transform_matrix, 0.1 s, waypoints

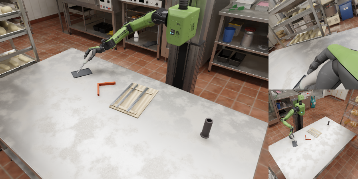R 519 -538 104, 84 1 -54, 0 -100 -2, 22, tips 15 20 124, 24 57 125, 7 57 125, -11 43 57. Base. Camera 1403 634 845, -63 -50 -59, -62 79 0
matrix: 0.545 0.002 0.839 0.519 -0.017 -1.000 0.013 -0.538 0.838 -0.021 -0.544 0.104; gripper: 0.022; thumb: 0.015 0.020 0.124; index: 0.024 0.057 0.125; middle: 0.007 0.057 0.125; ring: -0.011 0.043 0.057
base: 0.000 0.000 0.000

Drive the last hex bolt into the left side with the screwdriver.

matrix: 0.520 -0.028 0.854 0.505 -0.099 -0.995 0.028 -0.552 0.848 -0.100 -0.520 0.084; gripper: 0.008; thumb: 0.015 0.041 0.119; index: 0.022 0.049 0.122; middle: 0.006 0.051 0.122; ring: -0.010 0.043 0.056
base: 0.000 0.000 -0.001
